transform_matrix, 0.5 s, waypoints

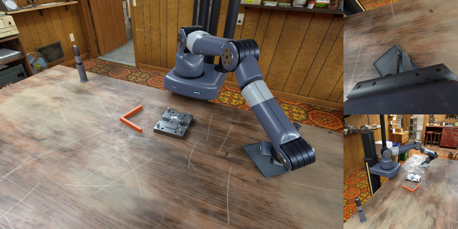R 369 440 782, -73 -12 -68, -16 99 0, 12. Base. Camera 984 309 1318, -73 -32 -60, -41 91 2
matrix: -0.670 -0.159 -0.725 0.369 -0.110 0.987 -0.115 0.440 0.734 0.003 -0.679 0.782; gripper: 0.012
base: 0.000 0.000 0.000

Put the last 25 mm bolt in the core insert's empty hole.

matrix: -0.670 -0.159 -0.725 0.369 -0.110 0.987 -0.115 0.440 0.734 0.003 -0.679 0.780; gripper: 0.000
